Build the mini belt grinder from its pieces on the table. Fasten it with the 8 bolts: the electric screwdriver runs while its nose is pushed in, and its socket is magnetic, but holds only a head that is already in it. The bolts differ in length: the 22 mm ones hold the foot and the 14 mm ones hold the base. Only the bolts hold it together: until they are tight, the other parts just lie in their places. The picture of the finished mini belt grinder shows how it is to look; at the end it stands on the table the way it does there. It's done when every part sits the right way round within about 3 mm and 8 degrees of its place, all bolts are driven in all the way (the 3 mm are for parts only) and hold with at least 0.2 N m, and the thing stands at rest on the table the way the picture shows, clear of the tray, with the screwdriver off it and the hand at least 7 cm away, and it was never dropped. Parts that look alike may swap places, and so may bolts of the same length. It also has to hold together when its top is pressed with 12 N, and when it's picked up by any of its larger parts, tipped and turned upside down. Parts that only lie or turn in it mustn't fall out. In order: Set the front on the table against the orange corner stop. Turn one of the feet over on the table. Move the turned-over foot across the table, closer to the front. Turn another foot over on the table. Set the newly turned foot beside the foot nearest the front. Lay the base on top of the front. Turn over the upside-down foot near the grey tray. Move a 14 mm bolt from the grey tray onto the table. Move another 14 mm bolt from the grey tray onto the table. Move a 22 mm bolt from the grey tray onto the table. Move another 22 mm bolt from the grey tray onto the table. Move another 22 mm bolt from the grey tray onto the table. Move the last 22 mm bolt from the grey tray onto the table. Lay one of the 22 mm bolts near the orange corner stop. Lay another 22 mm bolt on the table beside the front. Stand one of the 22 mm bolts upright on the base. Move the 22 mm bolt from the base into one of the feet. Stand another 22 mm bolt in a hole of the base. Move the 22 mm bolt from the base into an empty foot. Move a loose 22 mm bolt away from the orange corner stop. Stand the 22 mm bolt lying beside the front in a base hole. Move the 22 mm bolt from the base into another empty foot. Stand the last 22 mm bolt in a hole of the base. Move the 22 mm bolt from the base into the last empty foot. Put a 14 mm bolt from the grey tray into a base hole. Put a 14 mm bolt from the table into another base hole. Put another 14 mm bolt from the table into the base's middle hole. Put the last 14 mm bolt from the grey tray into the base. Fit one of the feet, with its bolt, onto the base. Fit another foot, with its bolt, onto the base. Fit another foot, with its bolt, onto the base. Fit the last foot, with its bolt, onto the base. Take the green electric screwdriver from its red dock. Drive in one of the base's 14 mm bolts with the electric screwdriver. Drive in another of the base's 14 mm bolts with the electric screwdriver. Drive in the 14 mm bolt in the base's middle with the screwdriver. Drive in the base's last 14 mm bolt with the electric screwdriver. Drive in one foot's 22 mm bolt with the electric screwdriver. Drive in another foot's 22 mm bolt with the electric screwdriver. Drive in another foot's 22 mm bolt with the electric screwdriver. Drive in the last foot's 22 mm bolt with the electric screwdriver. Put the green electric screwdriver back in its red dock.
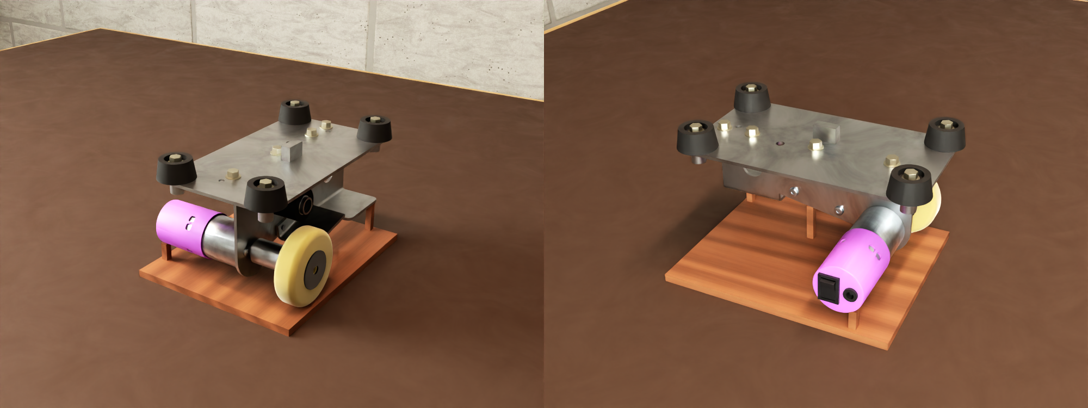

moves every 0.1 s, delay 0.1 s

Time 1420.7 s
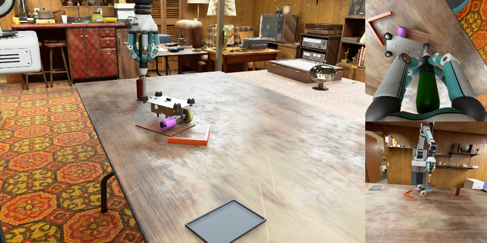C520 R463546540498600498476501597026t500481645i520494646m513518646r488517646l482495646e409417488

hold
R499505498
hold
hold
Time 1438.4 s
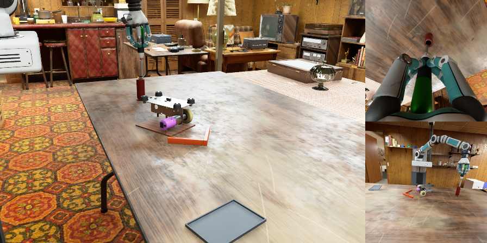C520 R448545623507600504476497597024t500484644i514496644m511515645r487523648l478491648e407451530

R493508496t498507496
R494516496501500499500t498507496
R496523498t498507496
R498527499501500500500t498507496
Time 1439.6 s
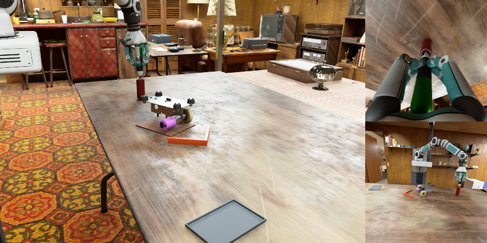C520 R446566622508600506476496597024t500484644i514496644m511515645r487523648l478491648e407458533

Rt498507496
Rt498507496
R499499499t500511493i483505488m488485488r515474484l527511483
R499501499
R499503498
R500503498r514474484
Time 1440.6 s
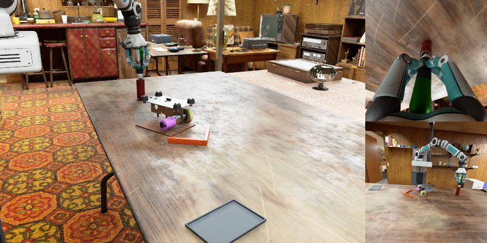C520 R446569623508600506476496597024t500484644i512495643m512513644r488523647l479490648e408460534

R499504498
R500504498
R499498499i485506490m488487490
hold
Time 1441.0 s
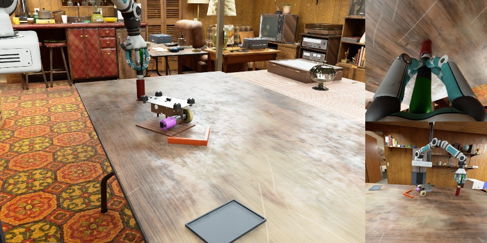C520 R446571622508600506476496597023t500484644i512495643m512512644r488523647l479490648e408461534

hold
R499497498
hold
hold
R500498498t500506497i492503495m493493495r507486493l514506493
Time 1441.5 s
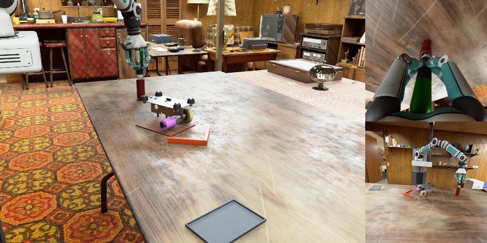C520 R446570623508600506476496597024t500484644i512495643m513512644r489523647l479490648e408460534

Rt500499500i499500500m499500500r500499500l501500500
Ri501500500m500501500r499500500l499500500
R499498499m500501500r499500500
Rt500500499i501500499m500501499r500500499l500500499
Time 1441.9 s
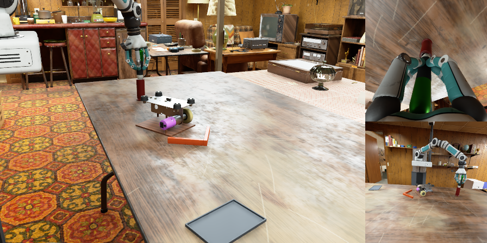C520 R446570623508600506476496597027t500482644i514495644m514514644r487525648l476489649e408460534

Rt500499499m501501499r500500499l500500499
Rt500495500i505498500m503504500r498503499l496499499
Rt500489502i513496502m505509502r494504499l492500499
Rt500486503i517495503m507513503r492505499l490500499
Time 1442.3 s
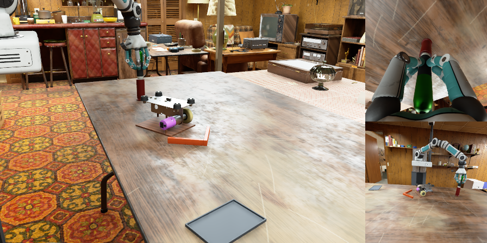C520 R446570623508599506476496597032t500480644i516494643m515516644r486527647l475489647e408460534

Rt500485502i517495502m507514502r492506499l490499499
Rt500488501i513496502m506511501r494505500l492498500
Ri508498501m503506500r497502500l495499500
hold
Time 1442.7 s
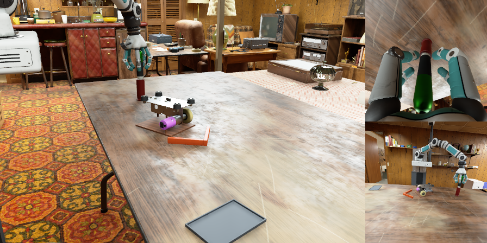C520 R446570623508599506476496597061t500462646i535488646m523530646r477533647l464488647e408460534

Ri502500500
Rt500499500m500501500
Ri501500500
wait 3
Rt500499500i502499500m501501500r499501500l499500500
R501496499499500501500t500495500i505498500m503504500r497504500l495498500
R502493500498500503500t500494500i506498500m504505500r496505500l494498500
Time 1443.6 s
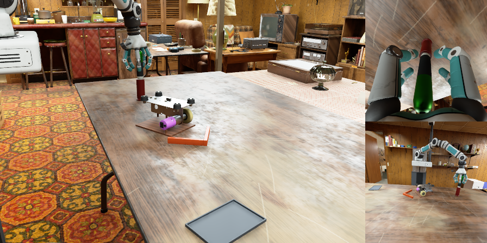C520 R446570623508600506476496597064t500460646i538488647m523532646r477533647l462488647e408460534

R504491500498500504500
R504489500498500504500
R503489500497500503500
R502490500497500503500
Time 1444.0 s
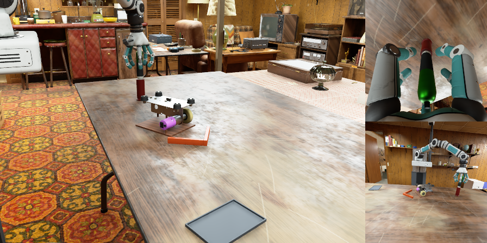C520 R447568623504600503476497597075t500454646i543486647m527537646r473537647l457486647e409463535

R501493499
R501497498500500501500
hold
R499499499
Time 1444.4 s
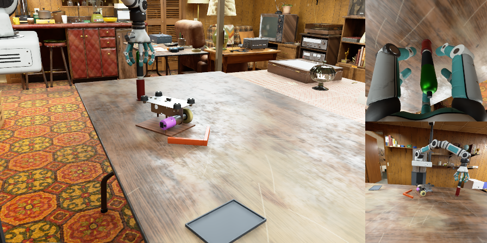C520 R448565623500600500476500597077t500454646i544486647m527537646r473538647l456486647e410465535

hold
hold
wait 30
R500496499
R500490499
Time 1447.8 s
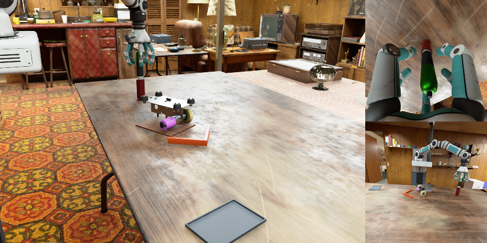C520 R448565624500600500476500597077t500454646i544486647m527537646r473538647l456486647e410465535

R500481499
R499471499
R498463499
R498461500
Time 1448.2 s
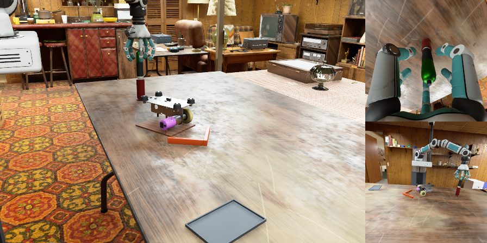C520 R448558624500600500476500597077t500454646i544486647m527537646r473538647l456486647e410462534

R499465499
R500474499
R500483499
hold
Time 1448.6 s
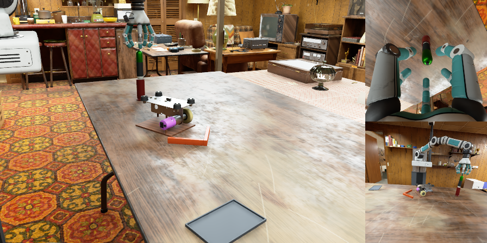C520 R448543624500600501476499597077t500454646i544486647m527537646r473538647l456486647e409457532

R499497498
hold
hold
hold
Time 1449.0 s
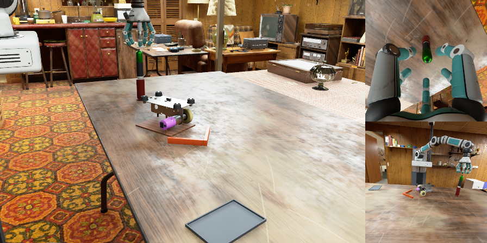C520 R448542624500600500476500597077t500454646i544486647m527537646r473538647l456486647e409457532

hold
hold
hold
hold
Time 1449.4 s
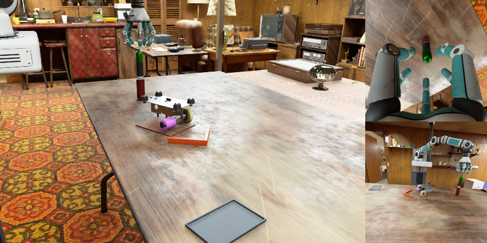C520 R448542624500600500476500597077t500454646i544486647m527537646r473538647l456486647e409457532

hold
hold
hold
hold
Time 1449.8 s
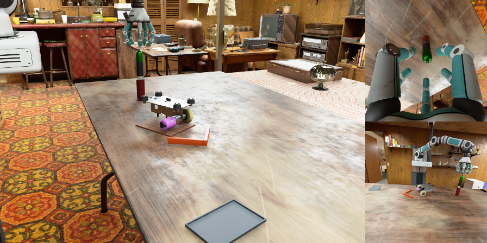C520 R448542624500600500476500597077t500454646i544486647m527537646r473538647l456486647e409457532

done
